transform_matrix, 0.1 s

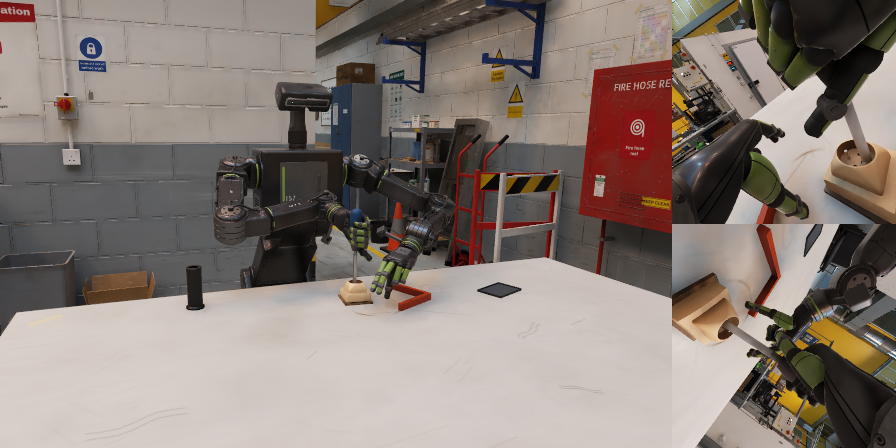R 494 16 165, 86 -45 -24, 42 89 -15, 0, tips 66 96 78, 21 41 84, 5 38 80, -11 35 76, -28 43 74. L 548 78 49, 18 -43 -88, -67 61 -43, 96, tips 15 11 123, 23 -104 125, 6 -104 125, -10 -40 66, -21 -40 60. Base. Camera 1657 -474 468, -92 35 -19, 35 94 1
right matrix: -0.285 0.425 0.859 0.494 -0.027 0.893 -0.450 0.016 -0.958 -0.152 -0.242 0.165; gripper: 0.000; thumb: 0.066 0.096 0.078; index: 0.021 0.041 0.084; middle: 0.005 0.038 0.080; ring: -0.011 0.035 0.076; little: -0.028 0.043 0.074
left matrix: -0.722 -0.667 0.182 0.548 -0.668 0.606 -0.431 0.078 0.177 -0.433 -0.884 0.049; gripper: 0.096; thumb: 0.015 0.011 0.123; index: 0.023 -0.104 0.125; middle: 0.006 -0.104 0.125; ring: -0.010 -0.040 0.066; little: -0.021 -0.040 0.060
base: 0.000 0.000 0.000

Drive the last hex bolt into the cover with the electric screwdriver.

right matrix: -0.290 0.426 0.857 0.494 -0.024 0.892 -0.451 0.015 -0.957 -0.151 -0.249 0.165; thumb: 0.064 0.096 0.080; index: 0.022 0.039 0.078; middle: 0.005 0.038 0.074; ring: -0.011 0.036 0.070; little: -0.029 0.044 0.072
left matrix: -0.722 -0.667 0.182 0.548 -0.669 0.606 -0.431 0.078 0.177 -0.433 -0.884 0.049; index: 0.024 -0.104 0.125; middle: 0.006 -0.105 0.125
